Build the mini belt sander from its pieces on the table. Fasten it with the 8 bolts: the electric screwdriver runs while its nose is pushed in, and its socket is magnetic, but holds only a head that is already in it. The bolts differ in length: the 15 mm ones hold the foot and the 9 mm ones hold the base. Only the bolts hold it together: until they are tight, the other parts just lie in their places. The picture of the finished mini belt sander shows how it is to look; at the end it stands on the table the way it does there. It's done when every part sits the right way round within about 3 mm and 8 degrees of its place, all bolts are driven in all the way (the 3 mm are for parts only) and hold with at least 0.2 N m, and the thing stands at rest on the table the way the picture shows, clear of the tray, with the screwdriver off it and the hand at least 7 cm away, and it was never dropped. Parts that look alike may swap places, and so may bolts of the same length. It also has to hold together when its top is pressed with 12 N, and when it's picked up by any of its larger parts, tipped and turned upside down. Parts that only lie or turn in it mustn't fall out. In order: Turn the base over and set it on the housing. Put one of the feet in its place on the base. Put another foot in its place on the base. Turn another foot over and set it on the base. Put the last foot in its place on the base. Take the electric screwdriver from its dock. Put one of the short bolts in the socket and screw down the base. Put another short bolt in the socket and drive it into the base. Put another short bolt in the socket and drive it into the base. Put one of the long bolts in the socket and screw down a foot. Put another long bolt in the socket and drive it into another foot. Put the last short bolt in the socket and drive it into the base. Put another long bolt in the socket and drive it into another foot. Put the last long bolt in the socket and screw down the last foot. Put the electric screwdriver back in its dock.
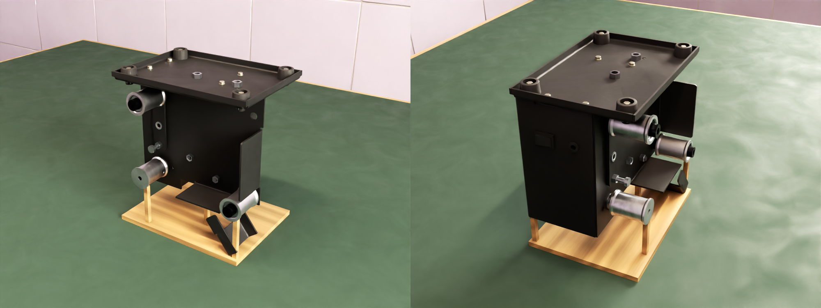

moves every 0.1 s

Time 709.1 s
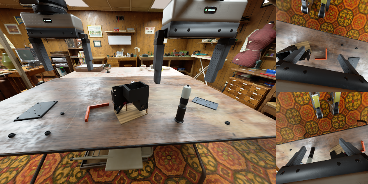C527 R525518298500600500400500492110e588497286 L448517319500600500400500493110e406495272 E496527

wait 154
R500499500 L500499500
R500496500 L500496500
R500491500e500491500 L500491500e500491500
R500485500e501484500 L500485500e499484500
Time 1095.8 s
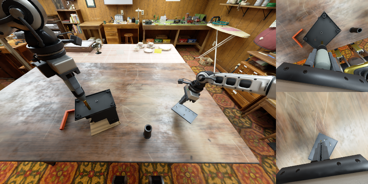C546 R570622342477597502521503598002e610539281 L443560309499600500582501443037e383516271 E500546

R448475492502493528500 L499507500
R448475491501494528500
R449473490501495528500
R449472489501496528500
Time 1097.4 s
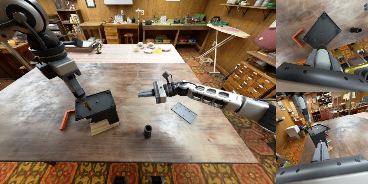C546 R499587329402522499499500600002e604560280 L443561309499600500582501443037e383517271 E500546

L499506500
hold
L499507500
hold
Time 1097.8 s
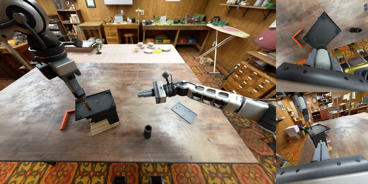C546 R499588329402522500499500600002e603560280 L443561309499600500582501443037e383517271 E500546

hold
hold
hold
hold
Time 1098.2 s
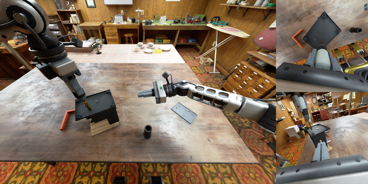C546 R499588329402522500499500600002e603560280 L443561309499600500582501443037e383517271 E500546

L500507500
hold
hold
hold
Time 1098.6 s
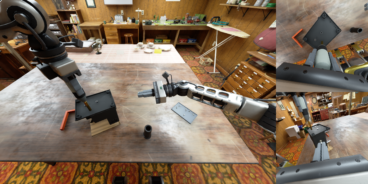C546 R499588329402522500499500600002e603560280 L443562309499600500582501443037e383517271 E500546

hold
hold
hold
hold
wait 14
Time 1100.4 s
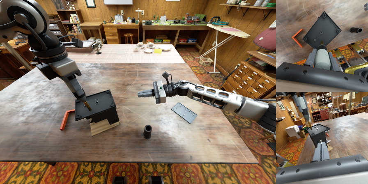C546 R499588329402522500499500600002e604560280 L443562309499600500582501443037e383517271 E500546

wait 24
L499502500
L500495499
L501483500499499500500
L504472500500497500500
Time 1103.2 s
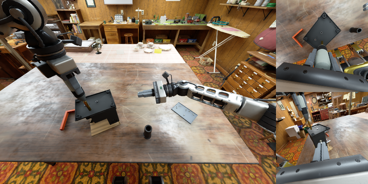C546 R499588329402522500499500600002e604560280 L443559309499600500582500443037e384516271 E500546

L519470504501491500500
L537480509501485500500
L548488512500482500500
L551493512499482500500e540481531
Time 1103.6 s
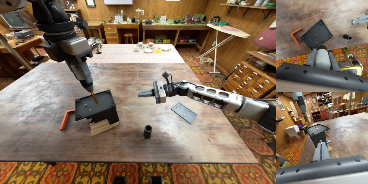C546 R499588329402522500500500600002e604560280 L456549312499600500592501460037e394509281 E500546

L552495510499483500500
L554495508499483500500
L554496507500484500500
L553497508501485500500
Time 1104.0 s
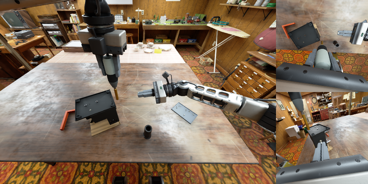C546 R499588329402522500500500600002e604560280 L477548316499600498598501482037e413502293 E500546

L547500512501487500500
L539504516501490499500
L525506516501494499500
L511505513
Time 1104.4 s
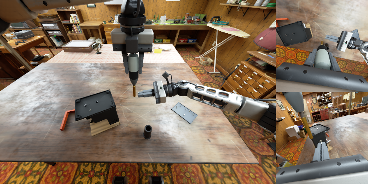C546 R499588329402522500500500600002e603560280 L496549322499600499600501500037e430502298 E500546

R500500500 L503503507
hold
hold
hold
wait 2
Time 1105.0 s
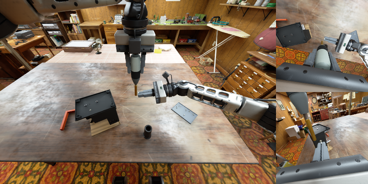C546 R500588329402522500499500600002e604560280 L497550324499600499600501500037e431502299 E500546

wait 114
L500498501
L501497503
L503498504
L503499505
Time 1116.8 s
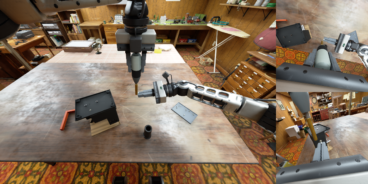C546 R500588329402522500499500600002e604560280 L498550325499600499600501500037e432502299 E500546

L502499505
L502499505
L503499505
L504499505
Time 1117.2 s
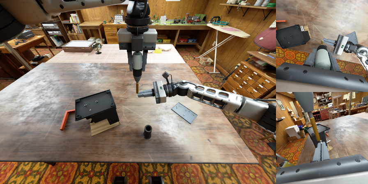C546 R500588329402522500499500600002e604560280 L499550327499600499600501500037e434503299 E500546

L503500504
R500499500 L501501502
L500500501
L500500501
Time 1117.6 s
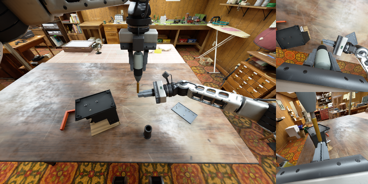C546 R500588329402522500500500600002e604560280 L500550328499600499600501500037e435503300 E500546

hold
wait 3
L500500500
L500500501
hold
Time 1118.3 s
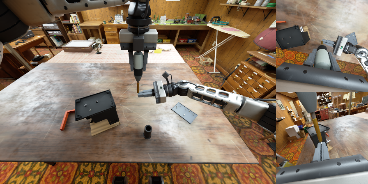C546 R500588329402522500500500600002e604560280 L500550329499600499600501500037e435503300 E500546

L499500500
L499500498
hold
L500500498
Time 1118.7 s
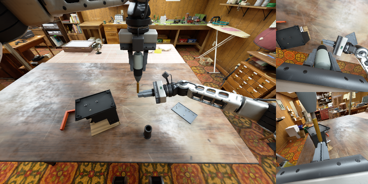C546 R499588329402522499499500600002e604560280 L500550329500600500600500500037e434503300 E500546

L501500499
L502500499
L502500500
L501500501
